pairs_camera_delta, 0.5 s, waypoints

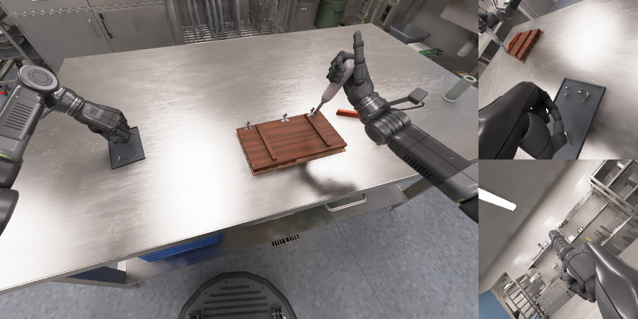R 213 -243 487, -95 -32 -3, 30 -93 21, 0, tips 67 94 80, 21 38 72, 5 34 68, -11 30 64, -28 41 73. L -369 -56 614, 5 49 87, -99 -10 11, 0, tips 17 -38 106, 19 -51 108, 6 -44 71, -9 -40 63, -21 -39 57. Base. Camera 490, 1 -58 -81

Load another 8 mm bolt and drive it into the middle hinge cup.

R: position x=+6 y=+15 z=-19 rotation rx=+6.2 ry=-1.7 rz=+1.0 thumb thumb_x=-2 thumb_y=+2 thumb_z=+0 index index_x=+0 index_y=+1 index_z=-6 middle middle_x=+0 middle_y=+4 middle_z=-6 ring ring_x=-1 ring_y=+3 ring_z=-6 little little_x=+0 little_y=+0 little_z=-2 | L: position x=+28 y=+24 z=-17 rotation rx=+12.0 ry=+14.9 rz=+11.6 grip=+1 thumb thumb_x=+0 thumb_y=+0 thumb_z=-1 index index_x=+0 index_y=+1 index_z=-1 middle middle_x=+0 middle_y=+0 middle_z=+0 ring ring_x=+0 ring_y=+0 ring_z=+0 little little_x=+1 little_y=+0 little_z=+0 | base forward=+0 left=+0 turn_left=+0.0
